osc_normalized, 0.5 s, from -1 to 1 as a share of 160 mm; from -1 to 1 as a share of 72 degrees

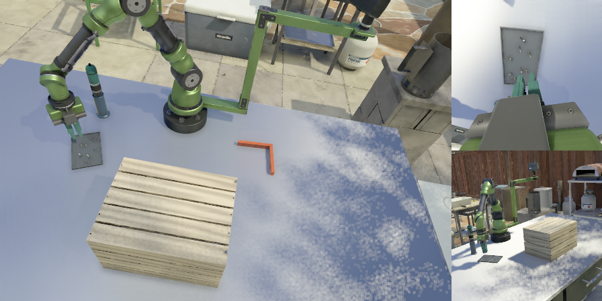R 226 -318 71, 4 3 -100, 66 -75 0, 11. Camera 820 168 840, -64 1 -77, -13 98 12

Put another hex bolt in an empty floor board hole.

[-0.011, -0.003, -0.033, 0.000, 0.000, 0.000, 0.77]
